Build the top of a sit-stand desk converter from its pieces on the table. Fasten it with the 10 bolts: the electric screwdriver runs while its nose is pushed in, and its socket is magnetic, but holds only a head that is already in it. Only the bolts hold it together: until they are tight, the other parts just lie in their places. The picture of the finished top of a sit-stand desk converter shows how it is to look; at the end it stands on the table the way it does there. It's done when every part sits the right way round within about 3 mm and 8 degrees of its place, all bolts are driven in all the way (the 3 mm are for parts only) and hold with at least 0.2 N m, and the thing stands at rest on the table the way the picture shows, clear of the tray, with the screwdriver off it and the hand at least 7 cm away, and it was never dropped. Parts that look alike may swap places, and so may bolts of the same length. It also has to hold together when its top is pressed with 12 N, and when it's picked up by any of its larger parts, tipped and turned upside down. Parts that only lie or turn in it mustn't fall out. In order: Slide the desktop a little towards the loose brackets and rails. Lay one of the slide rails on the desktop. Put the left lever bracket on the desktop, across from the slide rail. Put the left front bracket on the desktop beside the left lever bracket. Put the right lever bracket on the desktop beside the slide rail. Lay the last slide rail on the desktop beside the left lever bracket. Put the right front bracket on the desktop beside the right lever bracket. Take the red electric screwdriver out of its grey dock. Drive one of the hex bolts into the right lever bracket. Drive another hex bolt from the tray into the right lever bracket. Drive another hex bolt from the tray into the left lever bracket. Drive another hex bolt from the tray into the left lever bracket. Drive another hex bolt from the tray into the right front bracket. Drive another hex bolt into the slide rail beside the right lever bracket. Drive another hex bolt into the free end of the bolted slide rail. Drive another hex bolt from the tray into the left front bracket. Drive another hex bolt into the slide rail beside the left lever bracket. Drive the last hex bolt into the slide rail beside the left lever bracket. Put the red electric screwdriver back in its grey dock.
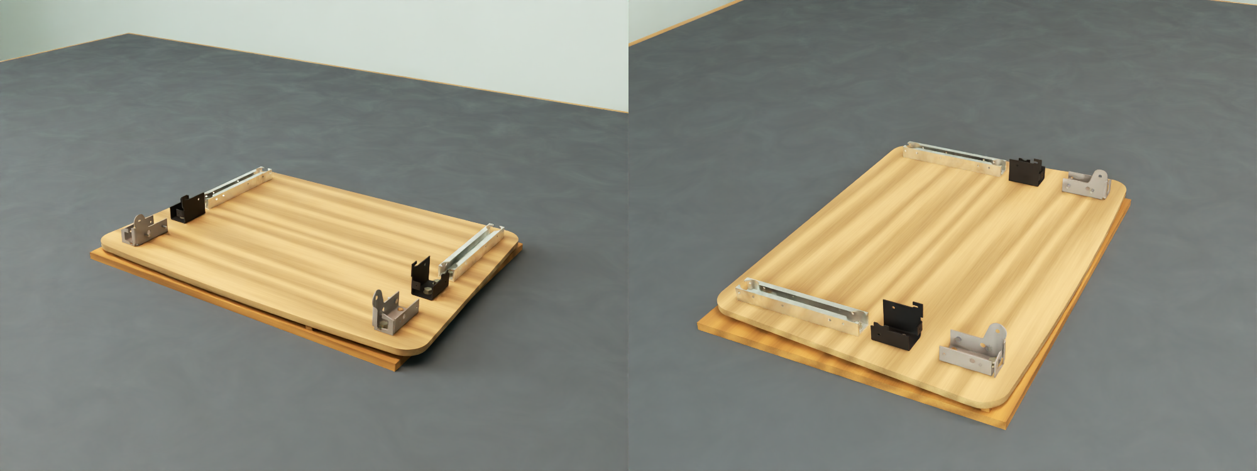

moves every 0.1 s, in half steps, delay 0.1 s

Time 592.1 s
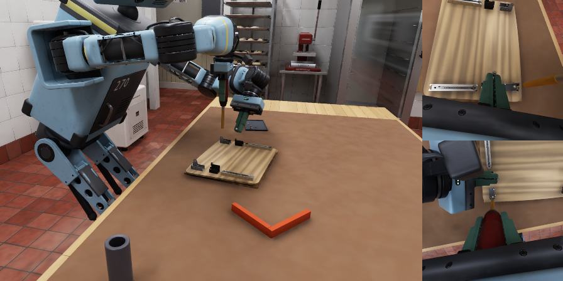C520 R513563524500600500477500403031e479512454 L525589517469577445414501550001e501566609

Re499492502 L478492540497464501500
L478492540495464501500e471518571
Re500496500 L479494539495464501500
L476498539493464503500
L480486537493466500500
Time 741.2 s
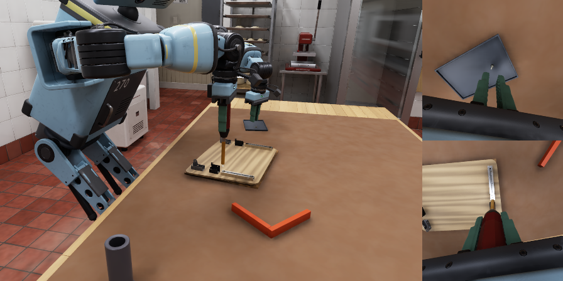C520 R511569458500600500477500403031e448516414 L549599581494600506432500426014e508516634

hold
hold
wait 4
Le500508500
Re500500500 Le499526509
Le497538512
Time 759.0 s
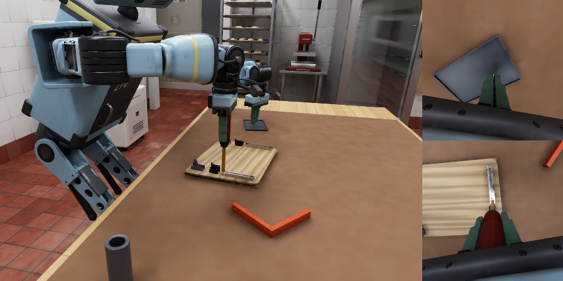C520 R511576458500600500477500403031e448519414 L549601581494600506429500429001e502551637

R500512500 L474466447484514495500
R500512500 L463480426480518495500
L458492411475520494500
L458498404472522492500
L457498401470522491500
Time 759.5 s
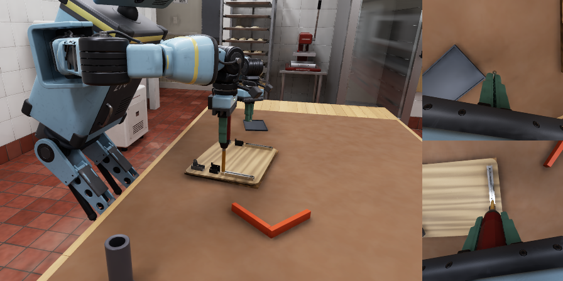C520 R511577458500600500477500403031e448519414 L540595563500599488419493442001e502553635

R500512500 L457496401472522492500
L457494401473522491500
L456494400472522488500
L456494400472522485500
L456492403472522485500
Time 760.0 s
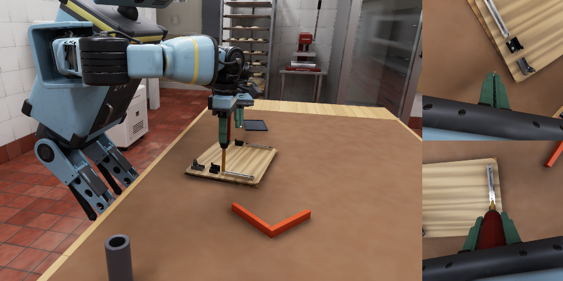C520 R511577458500600499477499403031e448519414 L528593536504593462408489463001e501560628

L453490404473520483500e497522467
R500512500 L453492404473520483500
L458498408474518484500
L463506414478516486500
L474516428483512490500
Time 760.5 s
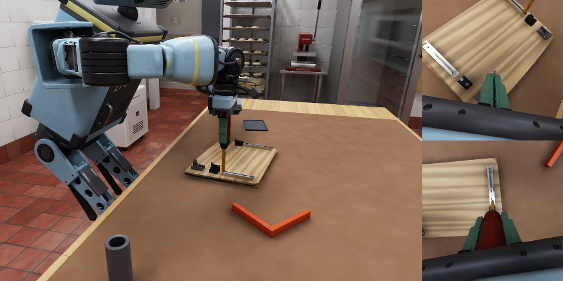C520 R511577458500600499477499403031e448519414 L516592510508579440402497483001e499567617

L483528440488508493500
R500512500 L492534455
L498534468498500499500
L501530479
R501512498 L501522487
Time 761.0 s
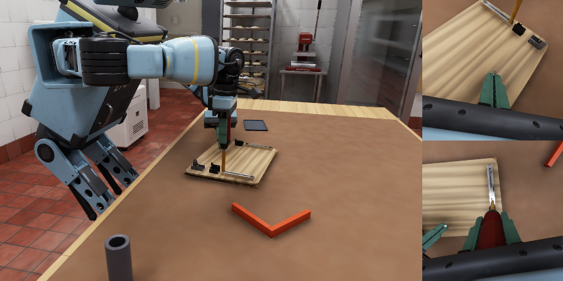C520 R511577458500600499477499403031e448519414 L512600496508574434401500488001e496574607

L503514495
R500510500 L502508497
hold
L501504498
hold
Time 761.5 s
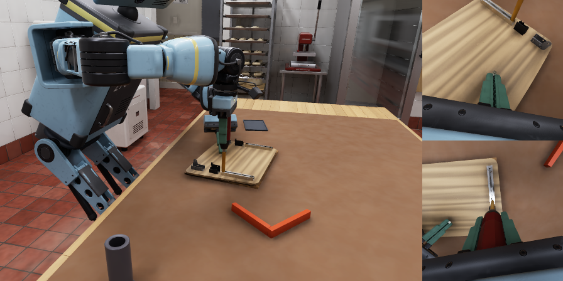C520 R511577458500600499477499403031e448519414 L512602495508574434401500488001e495575606

hold
hold
hold
hold
hold
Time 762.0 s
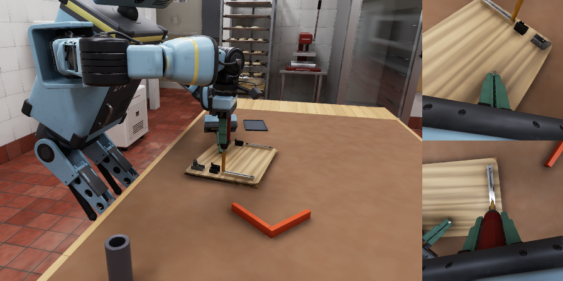C520 R511577458500600499477499403031e448520414 L513602495508574434401500488001e495575606

hold
R500508500
R501504498
R501500498
R501498498
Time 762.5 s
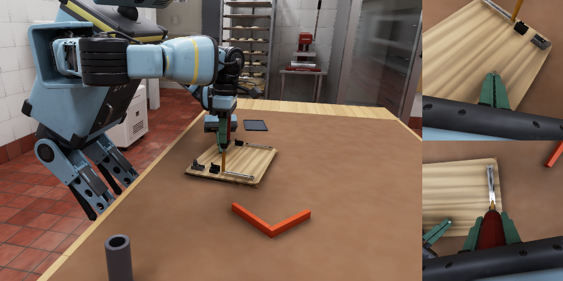C520 R511577458500600500477500403031e448519414 L513602495508574434401500488001e495575606

R500498500
hold
L500504500
hold
hold
hold
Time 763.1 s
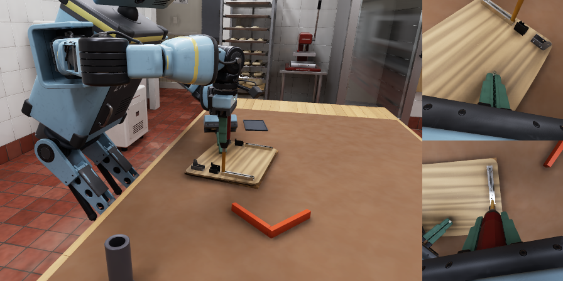C520 R511577458500600500477500403031e448519414 L513602495508574434401500488001e495575606

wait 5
R500496500
R500494500
R500484500
R500470500
R500458504500498500500
R502452513503496499500
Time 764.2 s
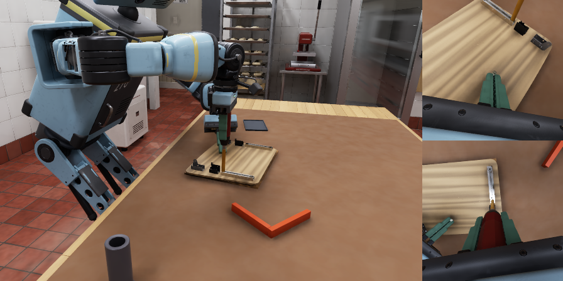C520 R511572458500600500477500403031e448517414 L513602495508574433401500488001e495575606

R503448533507492500500e509476508 L499496506
R504450551510488499500 L500486512
R505458573515482498500 L500470523
R504466594521476496500 L497460536
R506472605523474497500e536494529 L498460550e507480549
